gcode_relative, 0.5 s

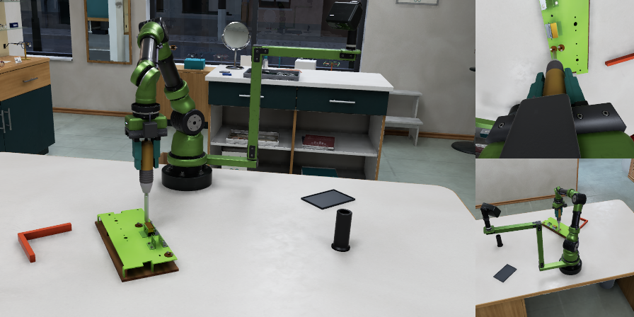R 401 -17 197, 1 0 -100, 53 -85 1, 34. Camera 1586 345 612, -95 -10 -31, -12 99 4

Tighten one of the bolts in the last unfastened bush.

G91 G1 X2.2 Y-0.8 Z10.4 A0.0 B0.0 C0.0 S0.0
